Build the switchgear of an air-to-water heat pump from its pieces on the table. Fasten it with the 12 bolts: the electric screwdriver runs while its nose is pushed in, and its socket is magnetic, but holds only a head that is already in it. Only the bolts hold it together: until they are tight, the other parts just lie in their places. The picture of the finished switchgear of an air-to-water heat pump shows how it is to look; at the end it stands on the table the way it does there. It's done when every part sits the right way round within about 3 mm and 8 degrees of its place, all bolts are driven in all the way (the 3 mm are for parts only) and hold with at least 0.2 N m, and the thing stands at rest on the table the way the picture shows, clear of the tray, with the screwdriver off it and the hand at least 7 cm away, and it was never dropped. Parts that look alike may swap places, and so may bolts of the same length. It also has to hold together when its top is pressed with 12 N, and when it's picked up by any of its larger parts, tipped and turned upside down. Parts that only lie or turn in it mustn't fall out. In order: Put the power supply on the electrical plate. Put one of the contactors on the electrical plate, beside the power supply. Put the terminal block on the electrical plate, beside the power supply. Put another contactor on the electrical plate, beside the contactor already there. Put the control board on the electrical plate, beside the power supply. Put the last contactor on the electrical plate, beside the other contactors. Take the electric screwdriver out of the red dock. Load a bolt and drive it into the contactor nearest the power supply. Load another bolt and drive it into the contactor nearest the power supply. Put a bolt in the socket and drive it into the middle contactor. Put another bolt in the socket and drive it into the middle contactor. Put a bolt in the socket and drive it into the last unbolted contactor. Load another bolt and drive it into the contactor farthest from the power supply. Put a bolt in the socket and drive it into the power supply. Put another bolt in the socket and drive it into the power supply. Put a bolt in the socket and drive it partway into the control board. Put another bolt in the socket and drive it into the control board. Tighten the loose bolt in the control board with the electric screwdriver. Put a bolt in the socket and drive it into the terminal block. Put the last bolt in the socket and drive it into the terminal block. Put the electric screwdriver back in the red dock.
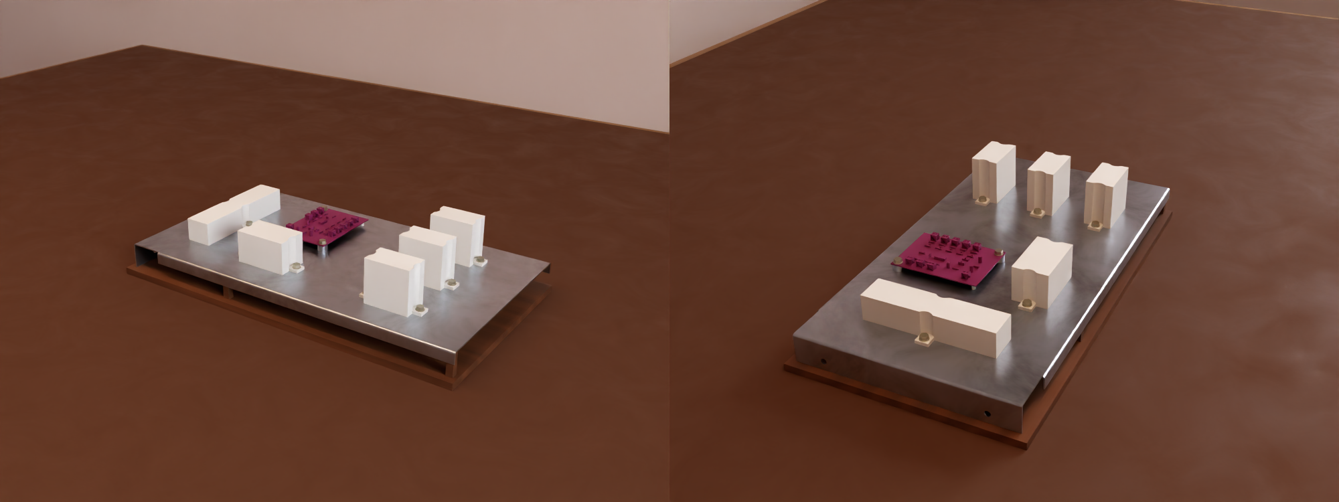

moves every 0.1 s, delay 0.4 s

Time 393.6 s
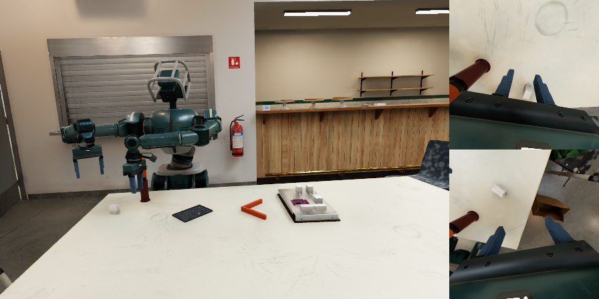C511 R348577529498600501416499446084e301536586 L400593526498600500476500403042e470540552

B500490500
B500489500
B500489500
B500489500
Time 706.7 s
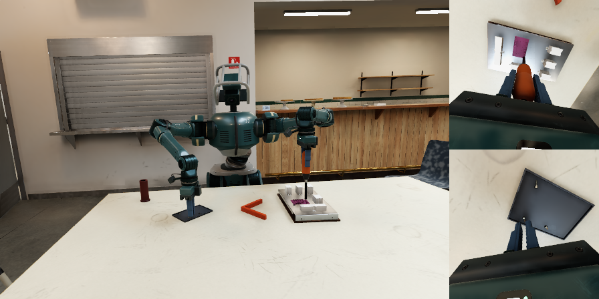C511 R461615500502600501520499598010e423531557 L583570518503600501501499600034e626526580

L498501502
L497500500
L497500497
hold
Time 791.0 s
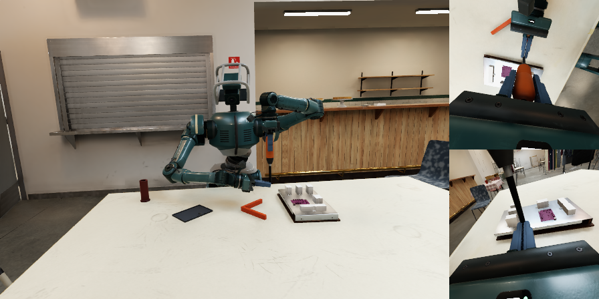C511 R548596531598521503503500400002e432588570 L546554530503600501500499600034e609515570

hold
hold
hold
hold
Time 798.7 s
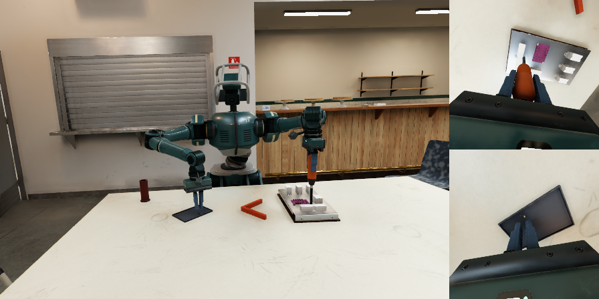C511 R468614513498600502408499462010e413544563 L582569497502600502500498600034e610526567

L497499502
L497499500
L498500499
L500500499
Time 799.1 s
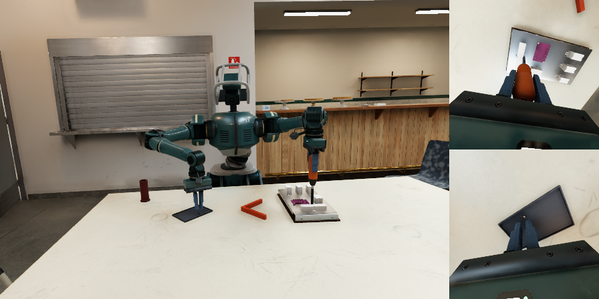C511 R468614513498600502408499462010e413544563 L583570498502600502500498600034e611526567

L501501499
L500501500
L500501500
hold
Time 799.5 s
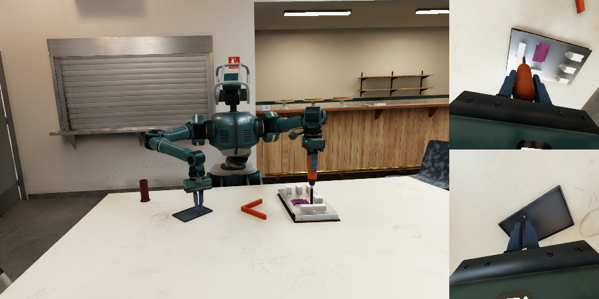C511 R468614513498600502408499462010e413544563 L582570498503600501500499600034e611526567

hold
hold
Le501514498
hold
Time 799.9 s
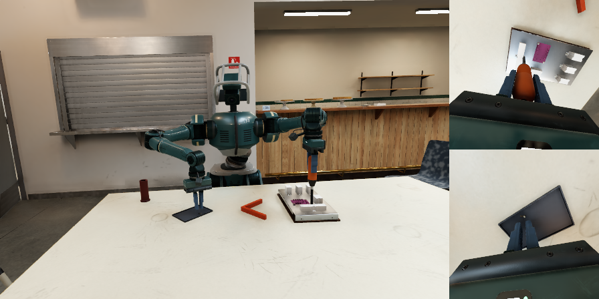C511 R468614513498600502408499462010e413544563 L582571498503600502500498600034e611526567

L500500500500500500500
hold
hold
hold
hold
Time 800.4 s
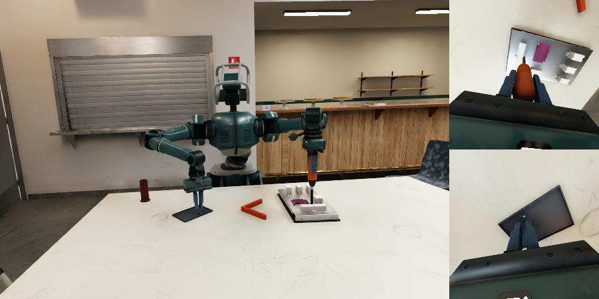C511 R468614513498600502408499462010e413544563 L582571497503600502500498600034e611530567

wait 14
R501501500500501500507 L500500500
R502505497500503500500 L500502500
R502509495500504500500 L500505500
R501510496500503500500 L500507500
R501509498 L500508500
R501508499 L500507500
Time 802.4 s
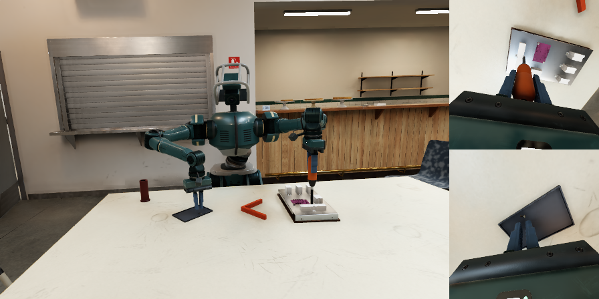C511 R468614513498600502407499462010e413544562 L582571498503600502500498600034e611530567

R501507499
R500504499
hold
R500502499500500500484
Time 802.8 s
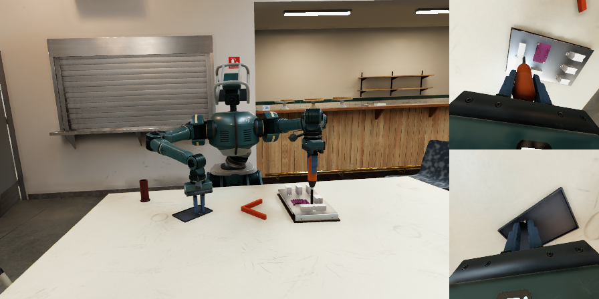C511 R468618512499600502406499466017e414546561 L582572498503600501500499600034e611530567

hold
hold
hold
hold
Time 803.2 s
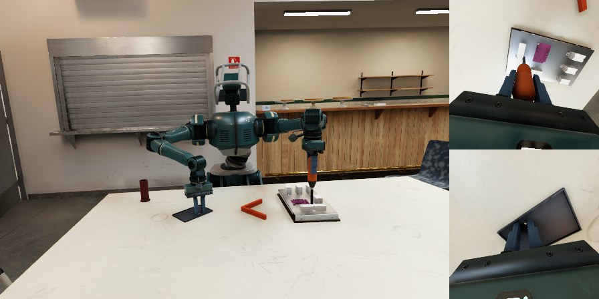C511 R468619512498600502406499466016e415546561 L582572498503600501500499600034e611530567

hold
hold
R500499500
R500495500
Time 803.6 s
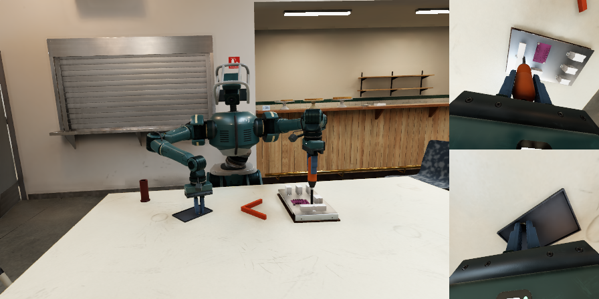C511 R468619511498600501406499466011e415546561 L582572498503600501500499600034e611530567

R496493502
R492494506
R491499508
R493503507
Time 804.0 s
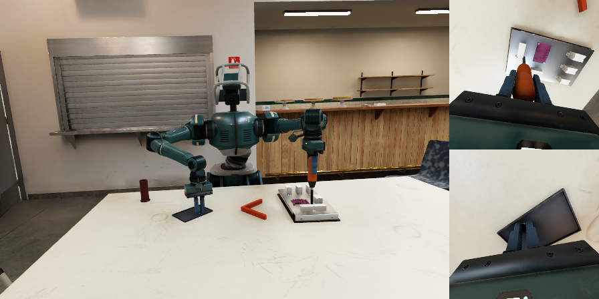C511 R468619512498600501406499466011e415546561 L582572498503600501500499600034e611530567

R497507504
R499508501
R500506500
R500503500500500500514
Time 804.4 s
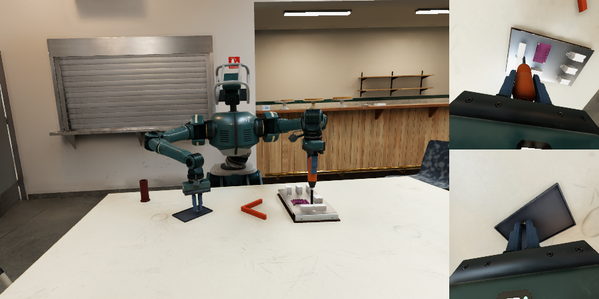C511 R466617514499600501406499466011e412545563 L582572498503600501500499600034e611531567

R500502500500500500505
hold
hold
hold
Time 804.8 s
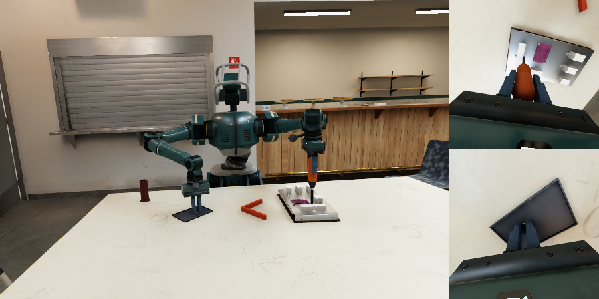C511 R465619515498600501406499466011e411546564 L582572498503600501500499600034e611531567

R499499499
R499495500
R500491500 L500504500
R500490500
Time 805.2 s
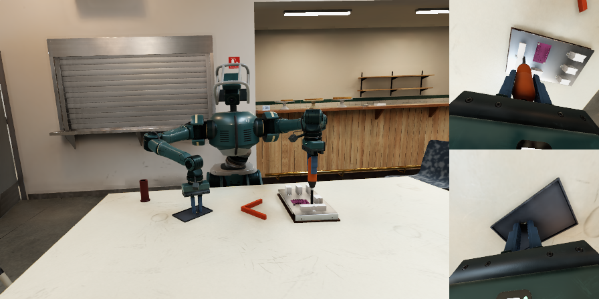C511 R465619515499600501406499466016e411546564 L582572498503600501500499600034e611531567

R500493499e500493500
R500497499
hold
hold
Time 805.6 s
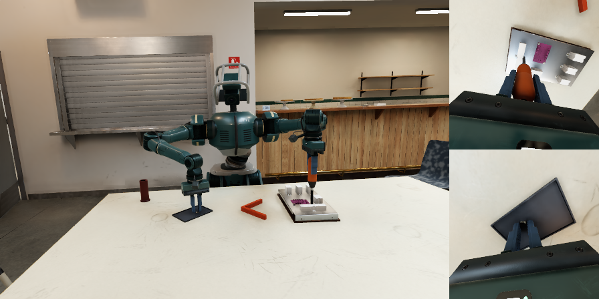C511 R465617515498600501406499466016e410545564 L582572498503600501500499600034e611531567

hold
hold
hold
hold
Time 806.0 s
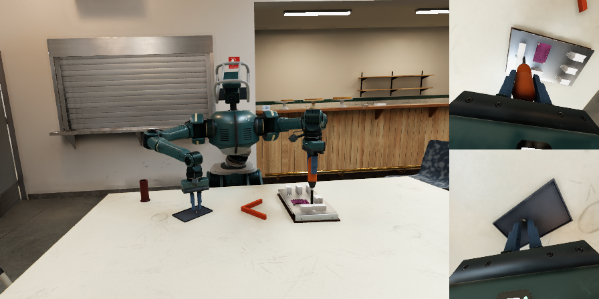C511 R465615515498600501406499466016e410544564 L582572498503600501500499600034e612530567

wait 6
L500501500
L499498500
L499498500
hold
hold
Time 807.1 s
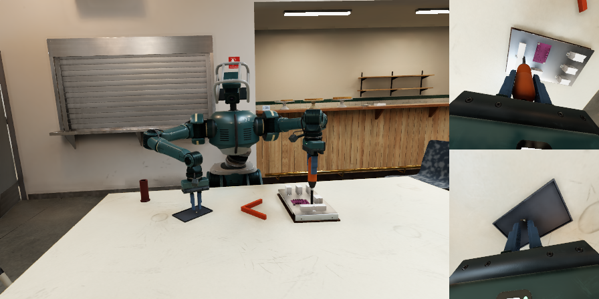C511 R465615515498600501406499466016e410544564 L582572498503600501500499600034e612530567

hold
hold
hold
hold
hold
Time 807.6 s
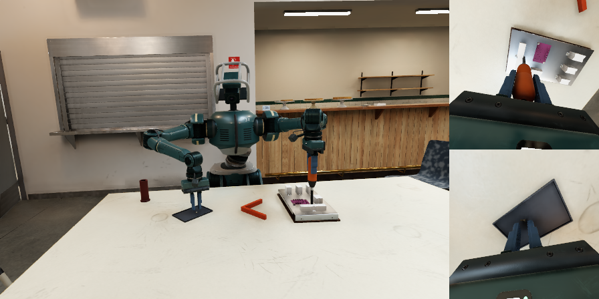C511 R465615514498600501406499466016e410544564 L582572498503600501500499600034e612529567

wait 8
R500500500500503500493
R500499500500510500500
R501498500500519500500
R502497500500530500500
R503496499500539500500
R503495499500545500500
R502495499500548500500
R502495499500549500500
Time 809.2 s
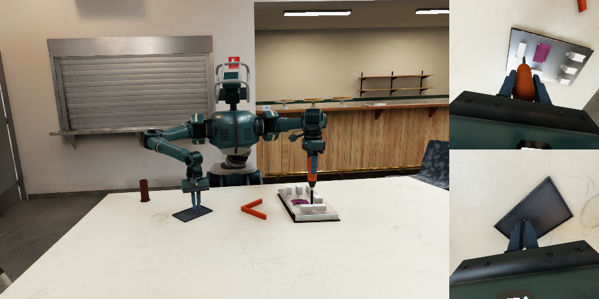C511 R465615514499600502402499480008e411544564 L582572498503600501500499600034e612529567

R503496499500548500500e502497498
R503498499500546500500
R502499499500543500500
R502500499500538500500
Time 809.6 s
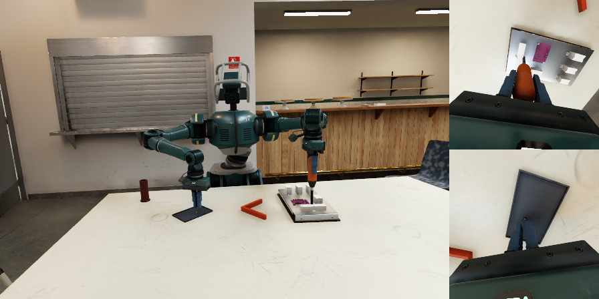C511 R466613514500600502409499541008e411544564 L582572498503600501500499600034e612529567

R502504500500531500500 L500499500
R502508500500520500500
R501510500500511500500
hold
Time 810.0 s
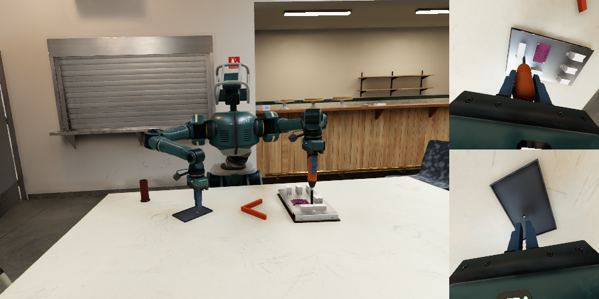C511 R467612514501600502454499589008e412543563 L582572498503600502500498600034e611530567

R500502500500501500500
hold
hold
hold
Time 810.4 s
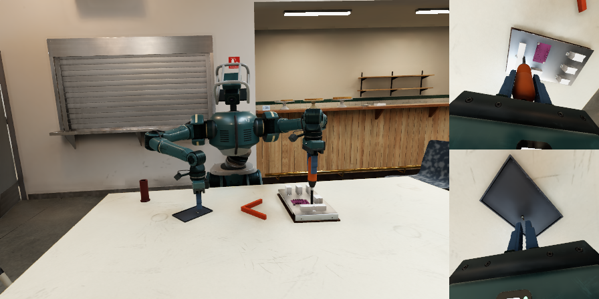C511 R468614514502600501485499599008e413545563 L582572498503600502500498600034e611530567

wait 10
R500504500500496499500
R500508500500491499500
R499510500500492500500
R500509500
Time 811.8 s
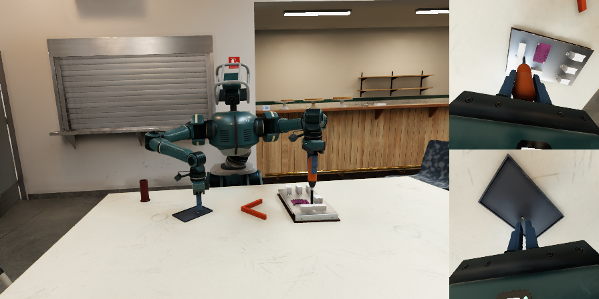C511 R468615514502600501486499599008e413545562 L582572498503600502500498600034e611530567

R500506500
hold
R500501500500500500503
R500501500500500500503
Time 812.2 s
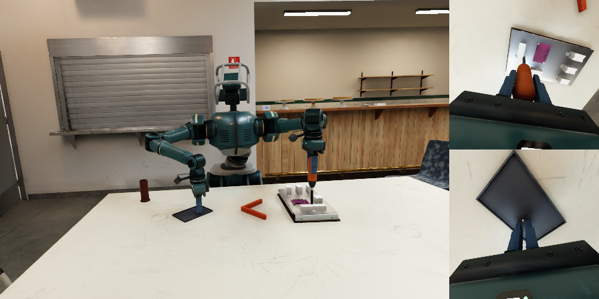C511 R468618513502600502477499597008e413546563 L582572498503600502500498600034e611530567

R500501500500500500503
R499501500500500500496
R497501500
R497502500
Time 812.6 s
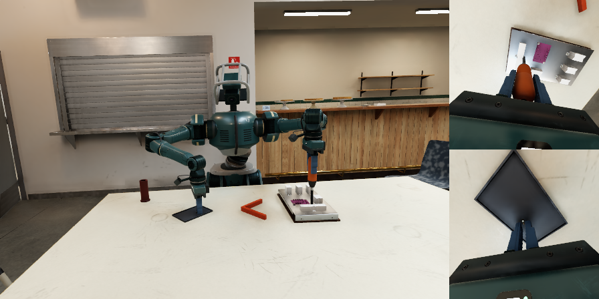C511 R468619513502600502477499597011e413547562 L582572498503600502500498600034e611530567

R497503499
R497503499
R497503500500500500495
hold
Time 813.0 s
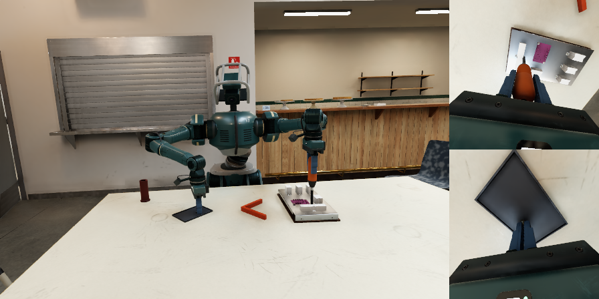C511 R468619513502600502477499597004e413547563 L582572498503600501500498600034e611530567

hold
hold
hold
hold
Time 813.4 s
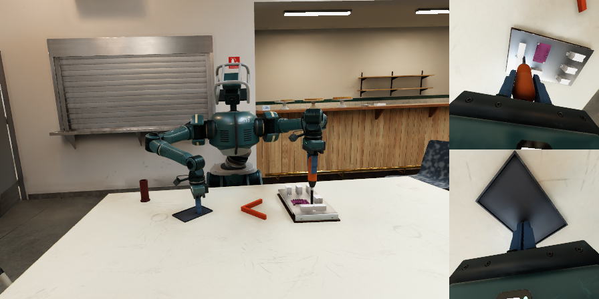C511 R467619513502600502477499597002e413547563 L582572498503600501500499600034e611530567

R499503500
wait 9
R499502500
R499498500
R499492500
R500482500
R502474501500499499500
R510473503500489495500
R521476504499477490500
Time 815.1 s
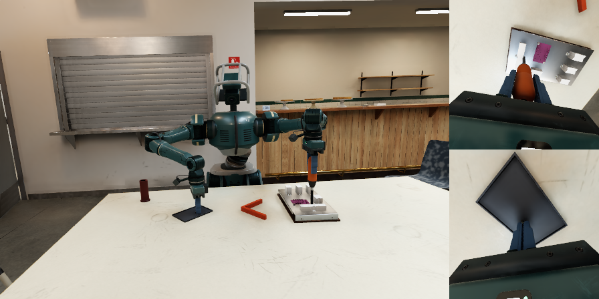C511 R467618513502600502477499597002e413547563 L582572498503600502500498600034e611530567

R530484506497467485500
R536491508495462481500
R539495509491459479500
R540495508488458479500
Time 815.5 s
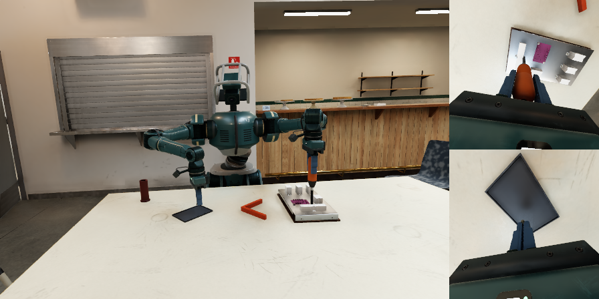C511 R470608514507600502466501594002e411544564 L582572498503600502500498600034e611530567

R540495509485459479500 L500496500
R541496509482460479500 L500493500
R540496509478461478500e500518503 L500487501
R539495509475463478500 L500483501
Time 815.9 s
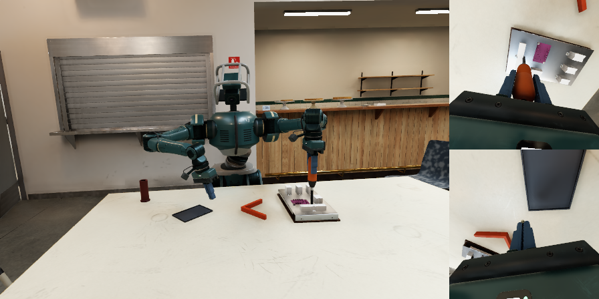C511 R485604517532595504425523561002e410546565 L582572498503600502500498600034e611530567

R538494509472466478500 L500476502
R538494509470468478500 L497468504
R538494508468470478500 L486467513
R539493508466472478500 L473472523
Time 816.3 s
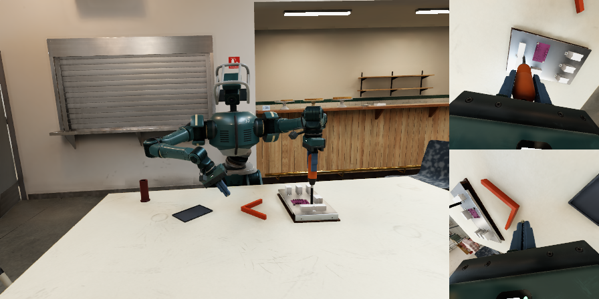C511 R502602521558582505418557502002e410554565 L582568498502600501500499600034e611529567

R538493508464476478500 L466479529e505483507
R537493509462478478500 L463482532e503480507
R535493509461482478500 L462483534e501477508
R534494509462486479500 L463484534
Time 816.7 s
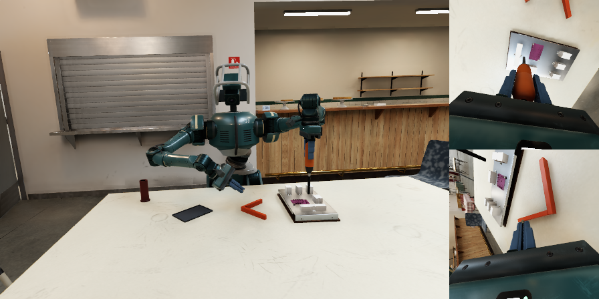C511 R519600525579561505452566442002e413565567 L579557501503600501500499600034e610524567

R532494507467490482500 L462483534e494483504
R529497505475493487500 L463485533
R525500503484496492500 L468491528
R521502502492498496500 L473498523
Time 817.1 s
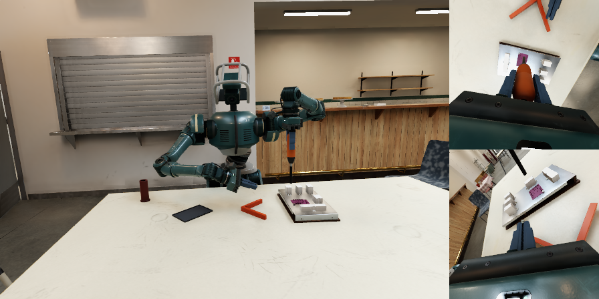C511 R534596528593535504492532406002e420579570 L563549515503600501500499600034e611517570

R512502501 L484506514
L492512507
R500501500 L498510502
R500500500500500500500
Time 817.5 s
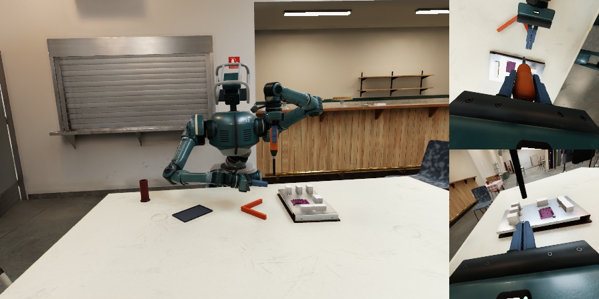C511 R546595531598520504504501400002e431591573 L549544527503600501500499600034e608511571

hold
hold
hold
hold
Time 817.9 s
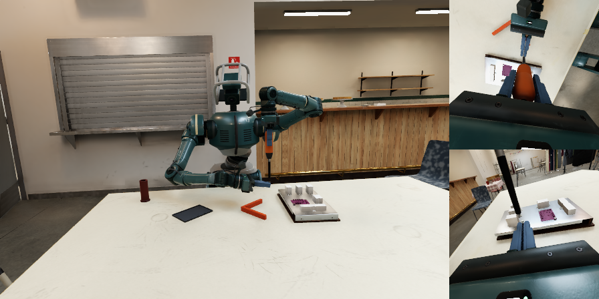C511 R548596531598520504504501400002e433591573 L545548530503600502500498600034e608512570

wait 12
L500501500
L500506499
L500510499
L500510499
R500499500 L500508499
L500506500
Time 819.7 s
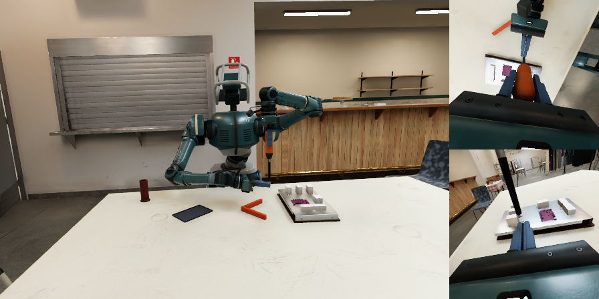C511 R548596531598519504504500400002e434591573 L545549530503600502500498600034e608512570

L500506500
L500508500
L500508500
hold
